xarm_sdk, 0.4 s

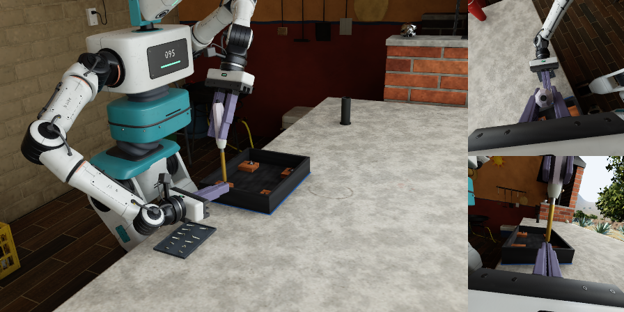R 434 -190 82, 21 97 -8, 98 -21 0, 1. L 430 -193 242, -7 -43 -90, -98 21 -2, 28. Base. Camera 1050 -1151 637, -48 80 -38, 87 49 -5
right.set_servo_cartesian([433.7, -189.9, 81.7, -179.3, -85.6, 77.1])
right.set_gripper_position(8)
left.set_servo_cartesian([430.1, -193.4, 241.7, -178.5, -25.5, -102.7])
left.set_gripper_position(186)
base.move(0.0, 0.0, 0.0)

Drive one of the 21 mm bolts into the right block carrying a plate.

right.set_servo_cartesian([433.6, -189.9, 81.8, -179.5, -85.6, 77.3])
right.set_gripper_position(0)
left.set_servo_cartesian([429.9, -192.8, 233.6, -178.5, -25.4, -102.7])
left.set_gripper_position(0)
base.move(0.0, -0.1, 0.0)
